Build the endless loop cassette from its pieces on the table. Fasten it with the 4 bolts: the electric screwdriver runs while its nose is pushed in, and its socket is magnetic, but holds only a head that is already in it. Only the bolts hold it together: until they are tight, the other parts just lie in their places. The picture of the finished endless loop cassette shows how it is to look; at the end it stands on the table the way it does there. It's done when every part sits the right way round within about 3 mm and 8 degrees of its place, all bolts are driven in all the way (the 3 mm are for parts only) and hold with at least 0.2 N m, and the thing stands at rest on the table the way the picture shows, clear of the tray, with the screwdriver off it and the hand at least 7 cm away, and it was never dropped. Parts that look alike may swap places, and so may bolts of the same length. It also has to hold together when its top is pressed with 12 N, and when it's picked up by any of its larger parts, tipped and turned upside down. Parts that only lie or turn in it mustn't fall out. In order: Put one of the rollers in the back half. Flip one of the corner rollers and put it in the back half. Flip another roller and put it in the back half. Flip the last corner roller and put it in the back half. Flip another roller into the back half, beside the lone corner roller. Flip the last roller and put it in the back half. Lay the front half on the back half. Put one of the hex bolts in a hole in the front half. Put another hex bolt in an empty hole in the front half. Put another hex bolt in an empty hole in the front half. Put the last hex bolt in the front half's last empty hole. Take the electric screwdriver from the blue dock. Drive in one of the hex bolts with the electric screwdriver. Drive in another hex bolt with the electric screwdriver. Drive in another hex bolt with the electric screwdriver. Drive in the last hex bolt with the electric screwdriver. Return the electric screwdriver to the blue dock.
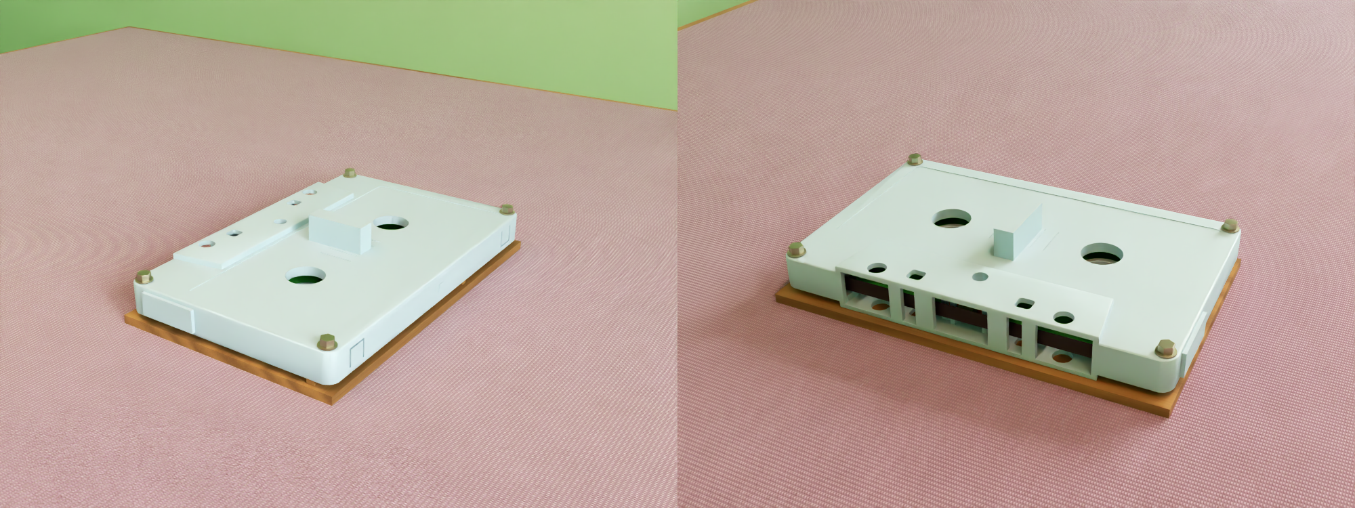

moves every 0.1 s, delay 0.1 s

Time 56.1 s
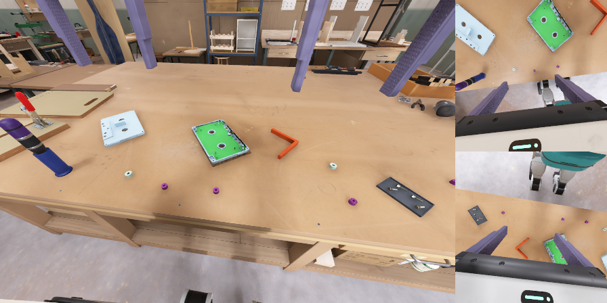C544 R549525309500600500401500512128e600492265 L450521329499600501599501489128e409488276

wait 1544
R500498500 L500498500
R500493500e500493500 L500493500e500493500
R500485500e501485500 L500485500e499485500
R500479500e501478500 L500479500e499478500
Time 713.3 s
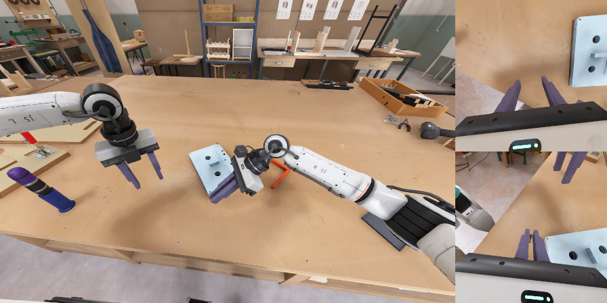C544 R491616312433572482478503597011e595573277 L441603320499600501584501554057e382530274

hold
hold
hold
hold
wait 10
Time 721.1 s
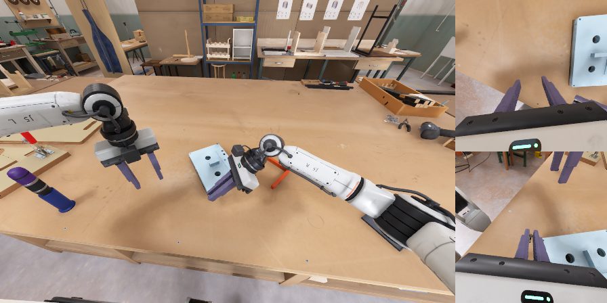C544 R488618317431570482477503597011e588574279 L441603320499600501584501554057e382530274

R490502519500500502500
R492504514
R495506509501500501500
R497506504501501501500
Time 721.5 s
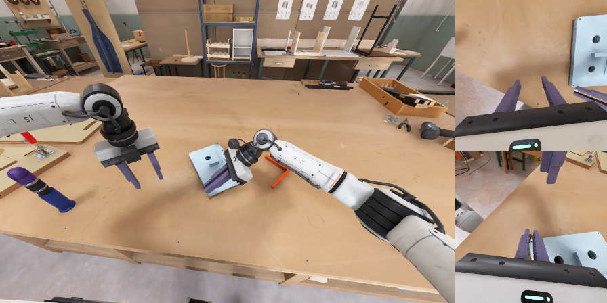C544 R484619324430569481476503597011e582574281 L441603320499600501584501554057e382530274

R498505501
R499504500
R499503500
R499502499
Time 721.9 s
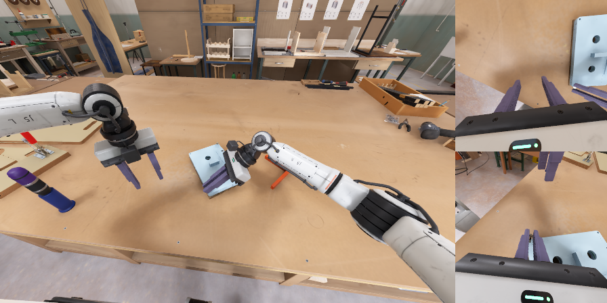C544 R483621325429568482477502597011e581575281 L441603320499600501584501554057e382530274

R499503500
R500502500499500506500
R501501501497500512500
R503500501496500515500
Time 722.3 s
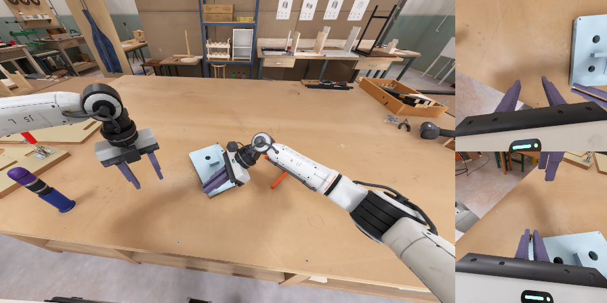C544 R483621325427566482477501597011e581576280 L441603320499600501584501554057e382530274

R503500501496500516500
R503500501496500516500
R503500502496500515500
R504500502497500515500
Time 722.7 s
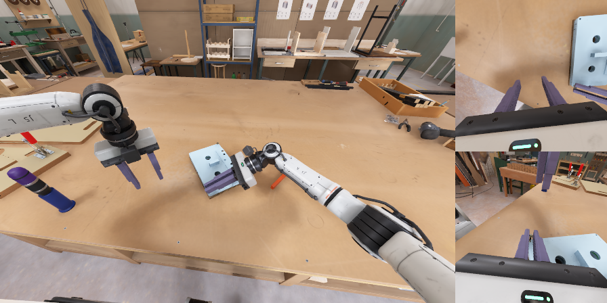C544 R484621325413545478476502597011e580583276 L441603320499600501584501554057e382530274

R504500501497500515500
R502500501498501509500
hold
hold
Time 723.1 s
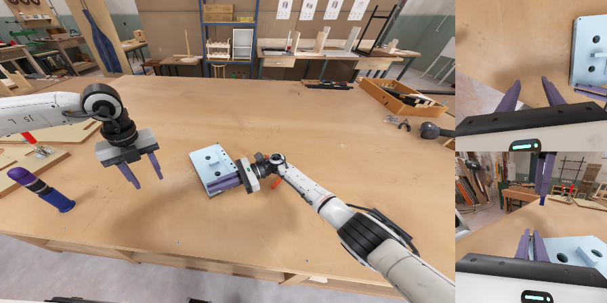C544 R486621326406526476476502597011e576587274 L441603320499600501584501554057e382530274

hold
hold
R500500501500500501500
hold
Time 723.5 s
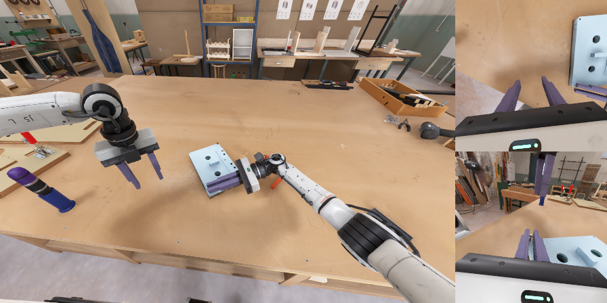C544 R486621326406526476476502597011e576587274 L441603320499600501584501554057e382530274

hold
hold
hold
hold
hold
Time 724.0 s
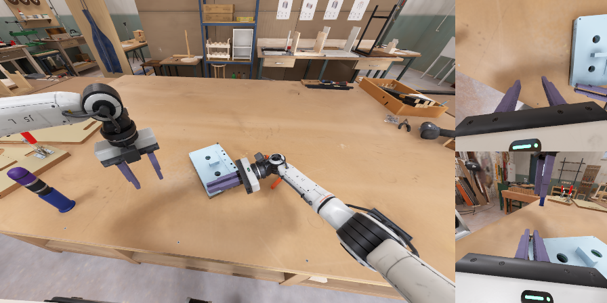C544 R486621326406525476476502597011e576587274 L441603320499600501584501554057e382530274

hold
hold
hold
hold
hold
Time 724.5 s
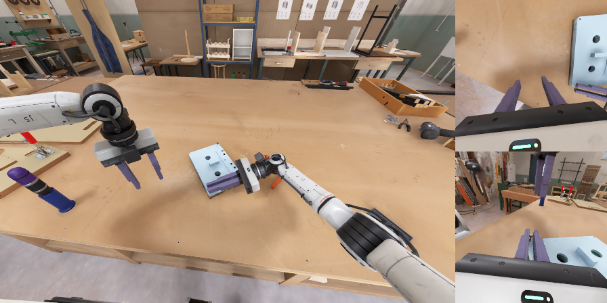C544 R486621326406525476476502597011e576587274 L441603320499600501584501554057e382530274

hold
hold
hold
hold
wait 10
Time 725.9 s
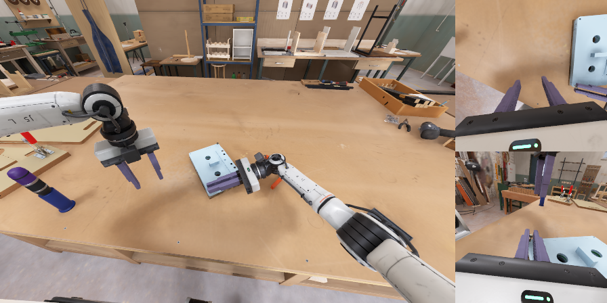C544 R486621326406525476476502597011e576587274 L441603320499600501584501554057e382530274

hold
hold
hold
hold
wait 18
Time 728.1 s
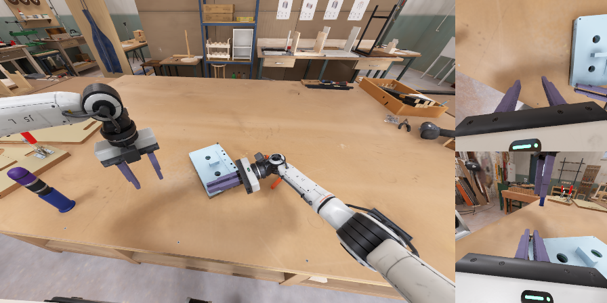C544 R486621326406525476476502597011e576587274 L441603320499600501584501554057e382530274

hold
hold
hold
hold
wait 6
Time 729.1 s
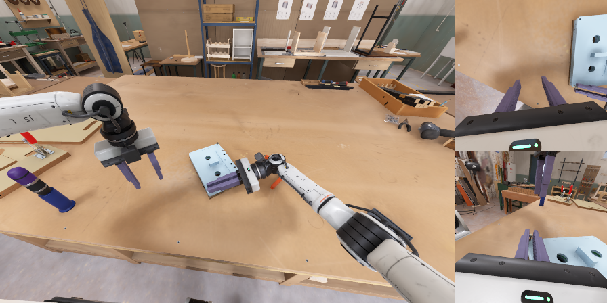C544 R486621326406525476476502597011e576587274 L441603320499600501584501554057e382530274

hold
hold
hold
hold
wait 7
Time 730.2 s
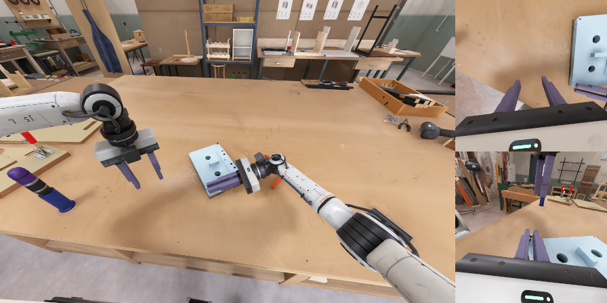C544 R486621326406525476476502597011e576587274 L441603320499600501584501554057e382530274

hold
hold
hold
hold
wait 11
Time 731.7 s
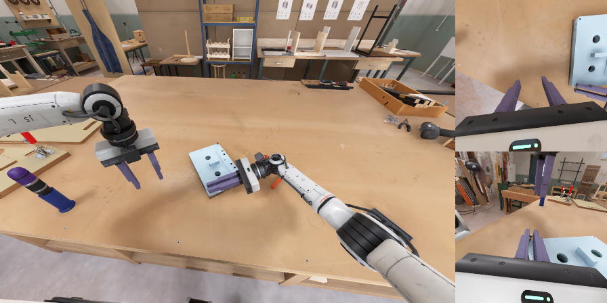C544 R486621326406525476476502597011e576587274 L441603320499600501584501554057e382530274

hold
hold
hold
hold
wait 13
